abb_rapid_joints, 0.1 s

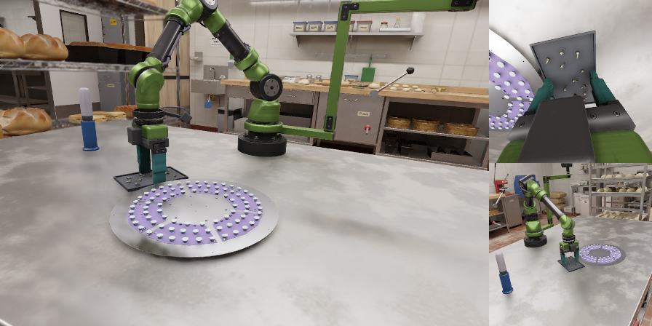R joints 45 42 36 102 -47 54 18, 409 -136 16, 0 0 -100, -44 -90 0, 71. Camera 933 319 263, -88 -36 -30, -39 92 5
MoveAbsJ [45.4,42.0,35.7,102.4,-47.3,54.1,18.2], vmax, fine, tool0;
g_MoveTo 71.3;

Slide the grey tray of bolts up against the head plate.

MoveAbsJ [45.2,42.0,35.7,102.5,-47.2,54.0,18.3], vmax, fine, tool0;
g_MoveTo 76.0;
